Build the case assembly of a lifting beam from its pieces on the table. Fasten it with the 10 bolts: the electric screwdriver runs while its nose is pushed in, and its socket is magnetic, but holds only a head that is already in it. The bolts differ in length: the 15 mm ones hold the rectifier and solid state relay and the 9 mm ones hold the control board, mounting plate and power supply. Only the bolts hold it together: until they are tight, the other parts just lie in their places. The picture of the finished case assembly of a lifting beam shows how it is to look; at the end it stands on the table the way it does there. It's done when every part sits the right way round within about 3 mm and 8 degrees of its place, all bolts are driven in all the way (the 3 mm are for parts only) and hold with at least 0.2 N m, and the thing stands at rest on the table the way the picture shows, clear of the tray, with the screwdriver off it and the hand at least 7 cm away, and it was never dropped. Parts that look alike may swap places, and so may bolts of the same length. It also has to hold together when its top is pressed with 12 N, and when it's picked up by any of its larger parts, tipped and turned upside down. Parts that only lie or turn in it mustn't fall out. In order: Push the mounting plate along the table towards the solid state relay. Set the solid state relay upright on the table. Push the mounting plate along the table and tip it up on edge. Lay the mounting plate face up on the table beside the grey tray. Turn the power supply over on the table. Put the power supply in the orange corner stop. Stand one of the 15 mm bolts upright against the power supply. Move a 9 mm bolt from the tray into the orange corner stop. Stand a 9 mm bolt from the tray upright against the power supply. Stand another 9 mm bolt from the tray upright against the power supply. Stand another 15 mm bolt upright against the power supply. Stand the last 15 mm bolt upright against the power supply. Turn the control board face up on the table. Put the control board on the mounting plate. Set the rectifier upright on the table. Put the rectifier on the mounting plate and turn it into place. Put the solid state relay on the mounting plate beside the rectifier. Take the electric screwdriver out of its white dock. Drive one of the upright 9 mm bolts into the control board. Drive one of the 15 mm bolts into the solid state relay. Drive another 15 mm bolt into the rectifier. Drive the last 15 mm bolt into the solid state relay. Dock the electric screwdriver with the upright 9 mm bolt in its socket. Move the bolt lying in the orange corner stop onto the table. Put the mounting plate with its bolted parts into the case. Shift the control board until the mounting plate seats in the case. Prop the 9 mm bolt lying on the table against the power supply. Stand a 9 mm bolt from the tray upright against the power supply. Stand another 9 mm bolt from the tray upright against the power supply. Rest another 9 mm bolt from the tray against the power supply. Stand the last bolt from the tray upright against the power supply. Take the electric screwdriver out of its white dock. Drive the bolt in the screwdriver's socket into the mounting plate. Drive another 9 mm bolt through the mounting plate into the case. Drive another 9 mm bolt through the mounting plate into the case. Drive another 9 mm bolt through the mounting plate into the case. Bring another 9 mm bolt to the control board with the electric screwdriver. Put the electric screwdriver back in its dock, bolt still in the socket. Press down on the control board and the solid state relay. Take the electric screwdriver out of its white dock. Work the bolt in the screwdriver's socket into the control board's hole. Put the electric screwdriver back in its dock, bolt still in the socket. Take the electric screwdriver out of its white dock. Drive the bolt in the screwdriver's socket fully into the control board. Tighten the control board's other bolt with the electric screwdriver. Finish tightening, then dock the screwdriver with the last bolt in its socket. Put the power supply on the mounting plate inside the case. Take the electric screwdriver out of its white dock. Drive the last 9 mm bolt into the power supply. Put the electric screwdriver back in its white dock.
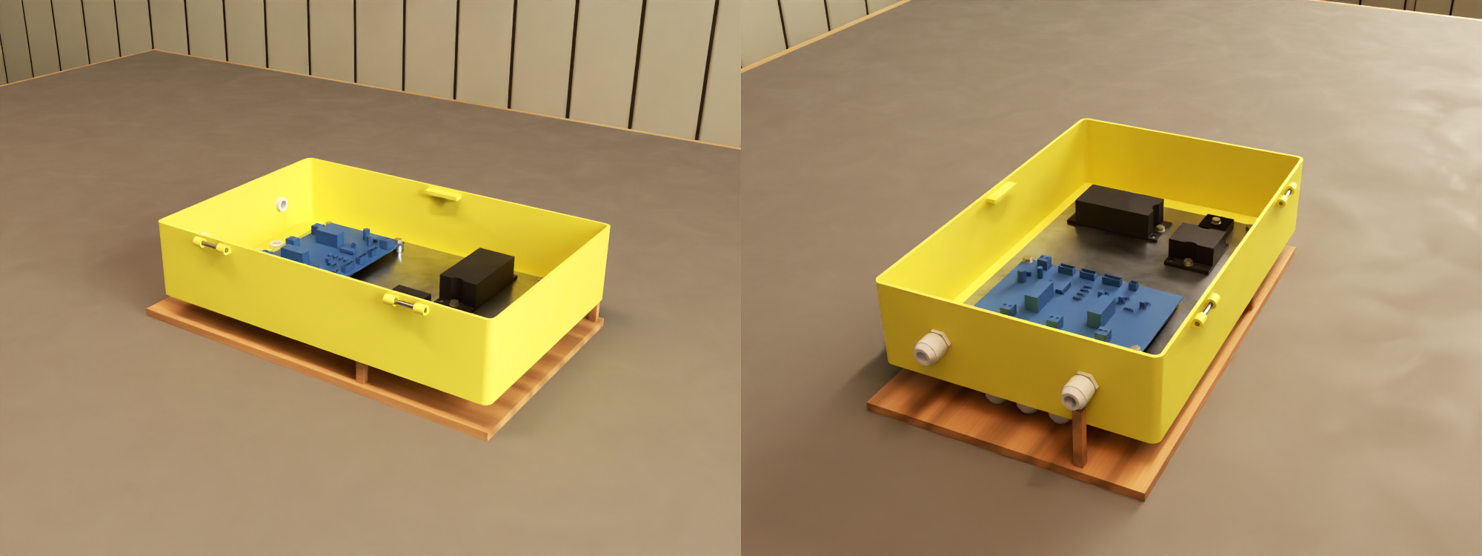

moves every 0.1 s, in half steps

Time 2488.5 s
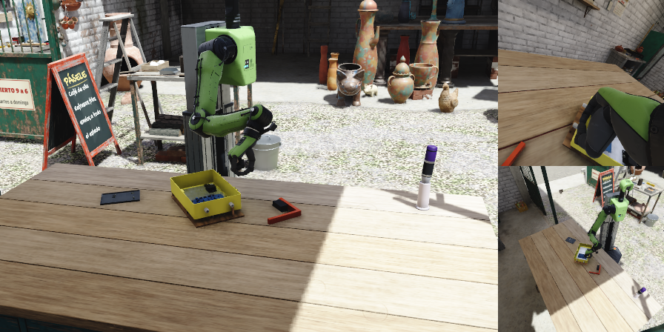C521 R497667662511598482415500447000t518541606i519554607m506544566r490542558e452638728

R493500499498502501500 B500500576
R488500497 B500500570
R482500495497504504500 B500500562
R474500492497508504500 B500500554
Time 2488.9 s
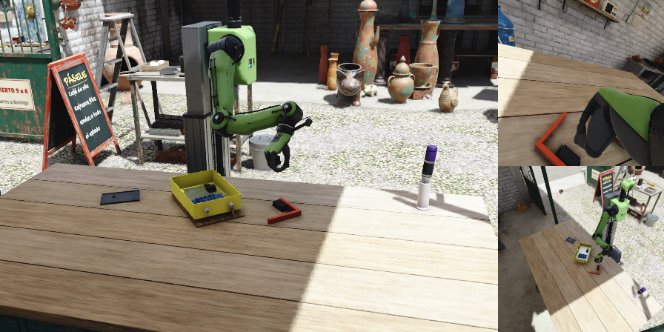C521 R527668669512598483425497434000t519541606i519554607m506544566r490542558e473638726

R468502489498510505500 B500500545
R465502488496510506500 B500500536
R464502484496510506500 B500500525
R461504483494512507500 B500500514
